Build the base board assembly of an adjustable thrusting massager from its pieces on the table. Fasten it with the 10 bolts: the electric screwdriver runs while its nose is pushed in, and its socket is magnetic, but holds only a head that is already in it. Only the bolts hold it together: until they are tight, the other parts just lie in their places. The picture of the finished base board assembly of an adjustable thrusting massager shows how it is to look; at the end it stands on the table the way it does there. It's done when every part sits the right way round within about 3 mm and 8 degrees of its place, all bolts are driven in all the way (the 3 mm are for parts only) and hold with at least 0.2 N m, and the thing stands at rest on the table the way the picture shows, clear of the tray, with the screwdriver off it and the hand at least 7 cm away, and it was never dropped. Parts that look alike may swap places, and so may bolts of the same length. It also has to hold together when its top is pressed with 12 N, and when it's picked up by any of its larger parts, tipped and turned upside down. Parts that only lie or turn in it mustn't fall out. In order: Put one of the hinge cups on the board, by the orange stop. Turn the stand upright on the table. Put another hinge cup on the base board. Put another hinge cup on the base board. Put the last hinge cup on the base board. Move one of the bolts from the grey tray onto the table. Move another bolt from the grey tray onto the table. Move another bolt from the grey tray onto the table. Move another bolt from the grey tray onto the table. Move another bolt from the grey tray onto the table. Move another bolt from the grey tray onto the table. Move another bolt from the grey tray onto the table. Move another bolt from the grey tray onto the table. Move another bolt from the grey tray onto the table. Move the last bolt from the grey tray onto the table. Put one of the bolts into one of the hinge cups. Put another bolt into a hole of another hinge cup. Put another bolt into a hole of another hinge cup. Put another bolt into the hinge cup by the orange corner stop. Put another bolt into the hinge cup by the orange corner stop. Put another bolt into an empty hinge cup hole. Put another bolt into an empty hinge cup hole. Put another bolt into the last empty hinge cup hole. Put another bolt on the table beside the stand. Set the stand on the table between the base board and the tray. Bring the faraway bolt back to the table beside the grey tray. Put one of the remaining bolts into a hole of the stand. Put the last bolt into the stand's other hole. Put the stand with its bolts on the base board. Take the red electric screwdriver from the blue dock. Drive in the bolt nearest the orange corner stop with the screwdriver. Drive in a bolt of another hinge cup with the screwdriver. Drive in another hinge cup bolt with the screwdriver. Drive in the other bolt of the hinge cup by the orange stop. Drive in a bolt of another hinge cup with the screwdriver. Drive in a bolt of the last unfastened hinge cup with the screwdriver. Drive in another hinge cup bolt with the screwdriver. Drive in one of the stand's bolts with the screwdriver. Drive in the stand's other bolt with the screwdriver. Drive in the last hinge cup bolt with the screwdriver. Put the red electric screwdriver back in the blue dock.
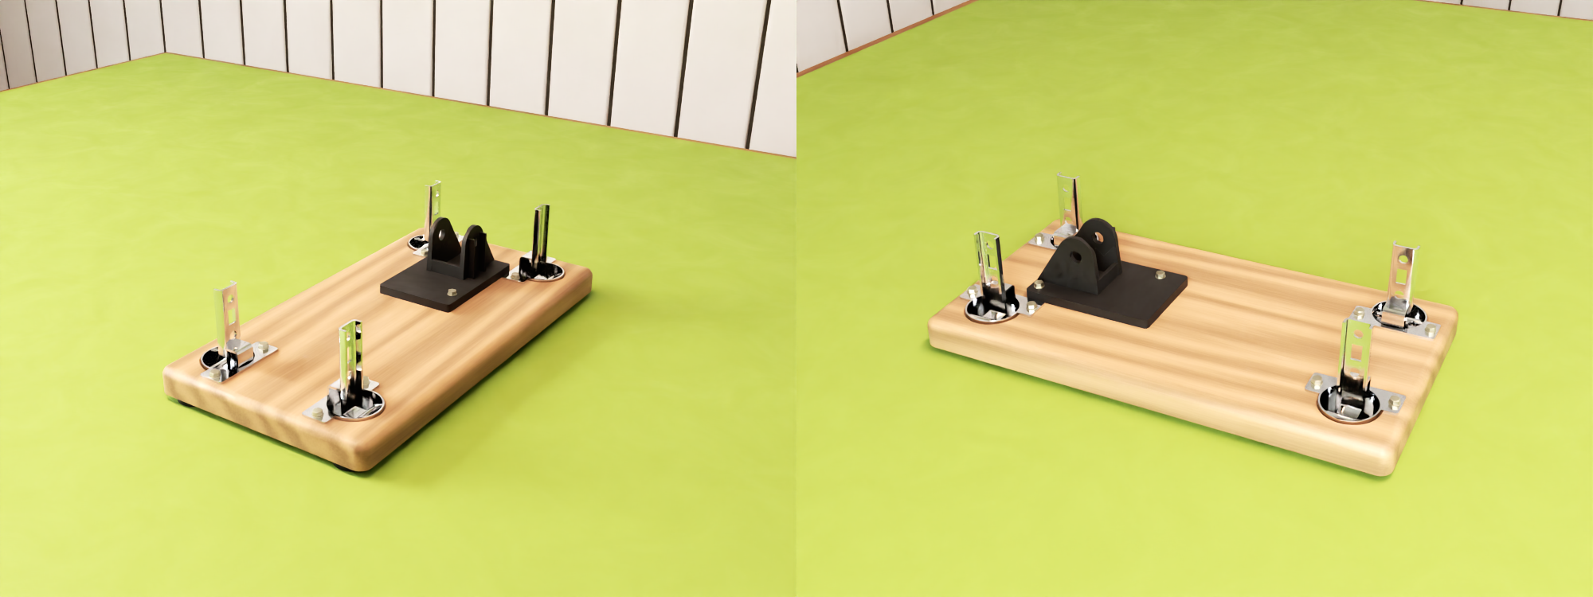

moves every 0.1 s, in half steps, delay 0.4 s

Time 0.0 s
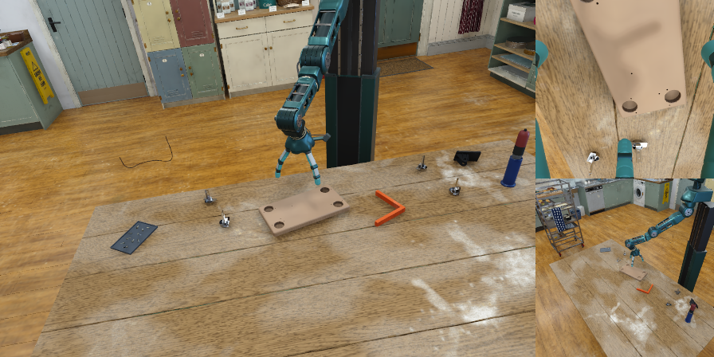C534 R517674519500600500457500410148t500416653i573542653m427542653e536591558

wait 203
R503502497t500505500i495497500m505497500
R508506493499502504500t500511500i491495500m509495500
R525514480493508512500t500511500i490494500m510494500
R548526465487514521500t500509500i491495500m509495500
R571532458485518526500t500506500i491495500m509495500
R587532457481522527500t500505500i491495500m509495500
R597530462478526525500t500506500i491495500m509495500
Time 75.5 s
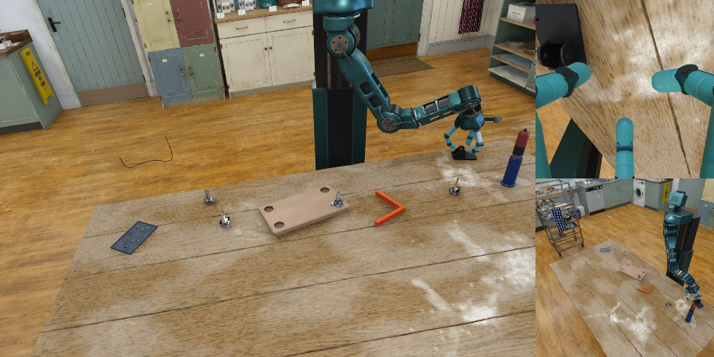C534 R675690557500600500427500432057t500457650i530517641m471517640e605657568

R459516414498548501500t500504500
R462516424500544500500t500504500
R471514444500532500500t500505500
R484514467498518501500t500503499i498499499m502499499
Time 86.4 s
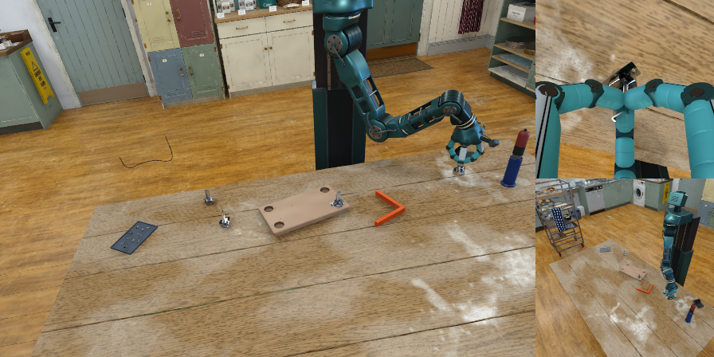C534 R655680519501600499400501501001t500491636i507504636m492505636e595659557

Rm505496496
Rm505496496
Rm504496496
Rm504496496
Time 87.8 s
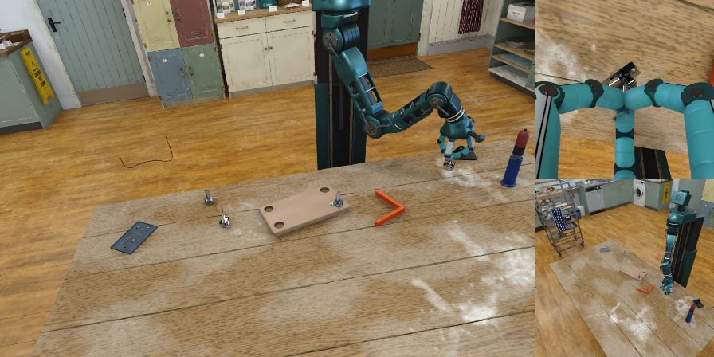C534 R642674518500600500402500518001t500491636i507504636m492505636e592657563

R504500501m504496496 B443504436
R517502501501496502500m504496496 B451503446
R530502501501494502500m504496496 B460502457
R537502504502492499500m504496496 B472502469
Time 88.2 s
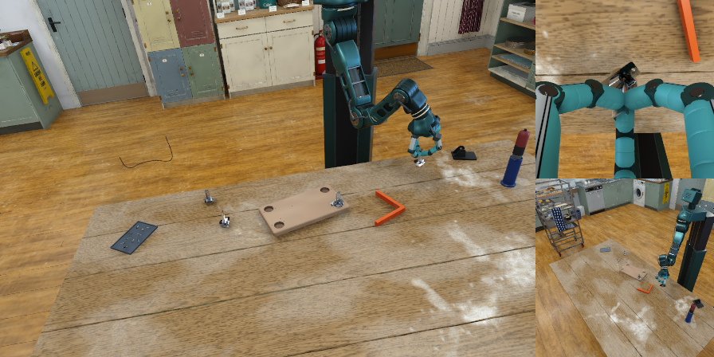C534 R619674528501600499410501544001t500491636i507504636m492505636e584657584

R543502504501490498500m504495496 B484501483
R545502505499488498500m504495496 B497501493
R537500504500490500500m504495496 B511501489
R510500497502498499500m504495496 B524501474
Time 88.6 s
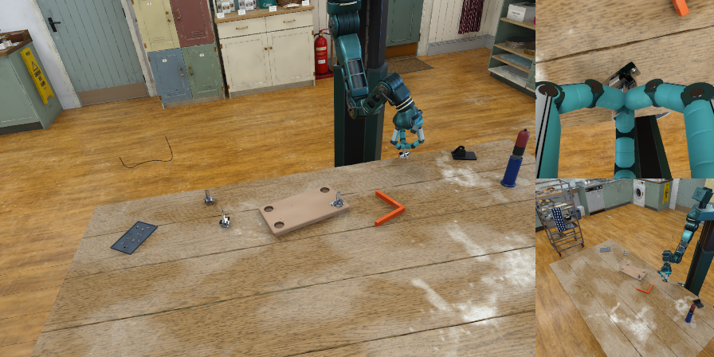C534 R613674542499600499418500557001t500491636i507504636m492505636e586657603

R473502487502506499500m504495496 B535500457
R449502484501512498500m504495496 B545498443
R444502488499512498500m504495496 B554497435
R454500493499510498500m504495496 B560497430
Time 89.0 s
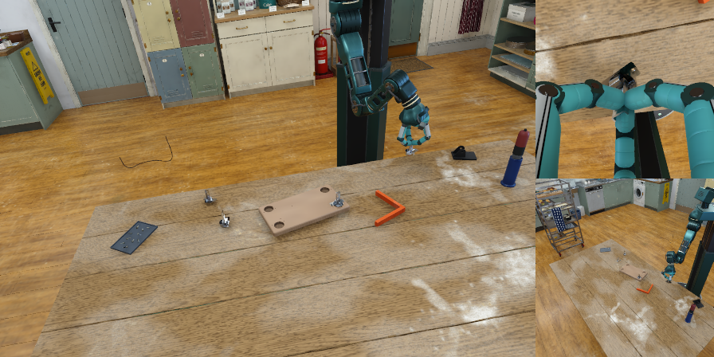C534 R619674545500600499416500554001t500491636i507504636m492505636e589656605

R468500497500506500500m504495496 B563496427
R479498500500504500500m504495496 B564496424
R486498502500504500500m504495496 B562496427
R499498504m504495496 B557496432
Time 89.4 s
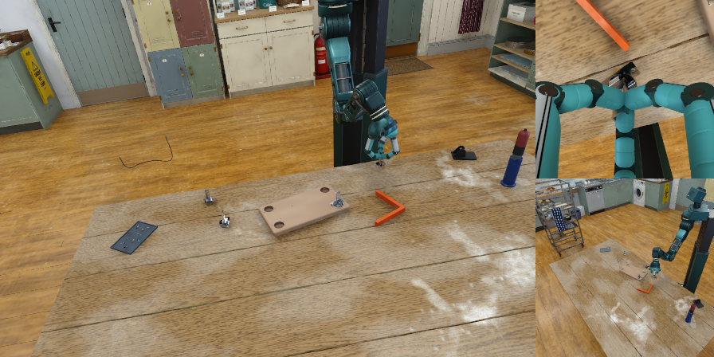C534 R581674526500600499429501571001t500491636i507504636m492505636e565657591

R511498503501498502500m504495496 B550497441
R525498501501494502500m504495496 B541497454
R541498496498490501500m504495496 B530498466
R548498492498488501500m504495496 B517499481
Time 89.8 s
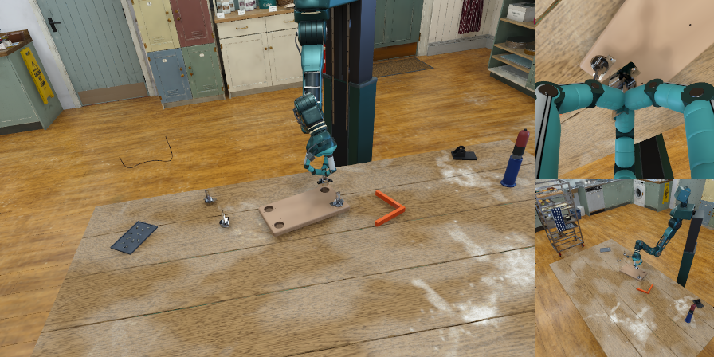C534 R528674510500600499449501586001t500491636i507504636m492505636e529657578

R555496489501488502500m504495496
R553496490501488502500t500503497m504495496
R540498494500492500500m504495496
R520500496499496498500m504495496
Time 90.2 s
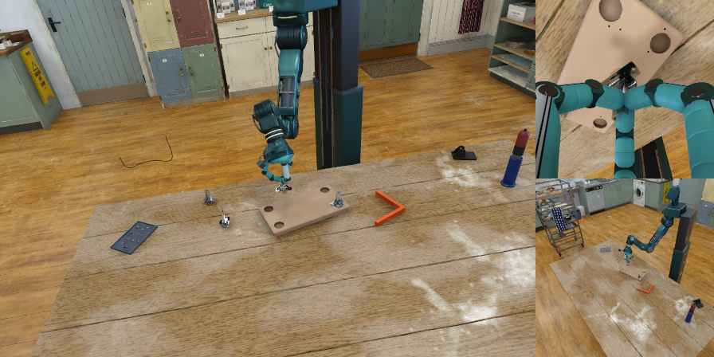C534 R498674506500600499459501591001t500491636i507504636m492505636e507657573

Rm504495496
Rm504495497
Rm504495497
Rm504495497
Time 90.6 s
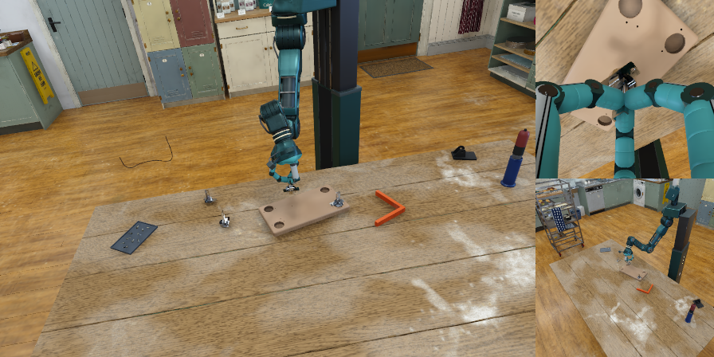C534 R506674504499600500453500588001t500491635i507504636m492505636e509656571

Rm504495496
Rm504495497
Rm504495497
Rm504495497
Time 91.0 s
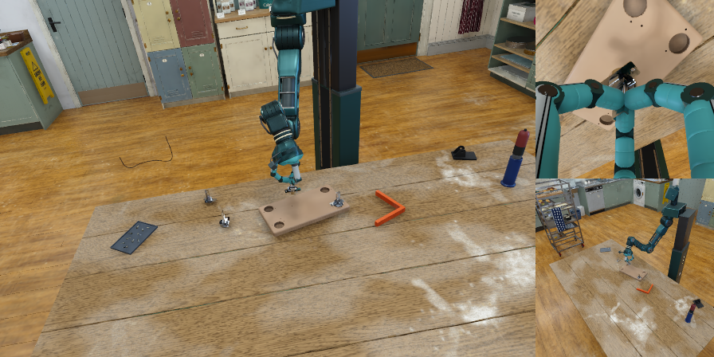C534 R507674504500600499452501588001t500491635i507504636m492505636e509656571

R502500501m504495496
R506502505500498500500m504495496
R512506511500496500500i498498498m504495496
R526516523500490500500m504495496
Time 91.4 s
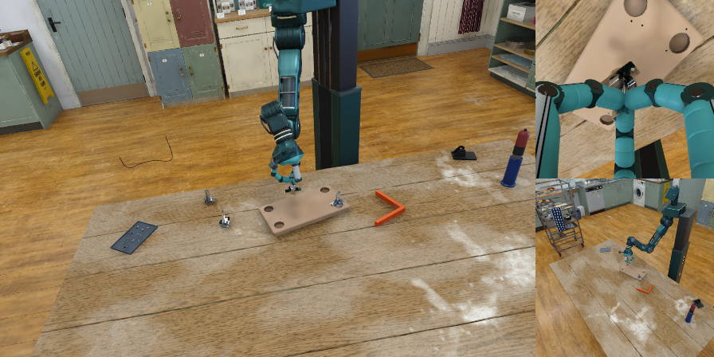C534 R507674504500600499452501588001t500491635i507504636m492505636e509656571

R538524535500486500500m504495496
R544528543500484500500m504495496
R547530546500482500500m504495496
R547532546502482499500m504495496
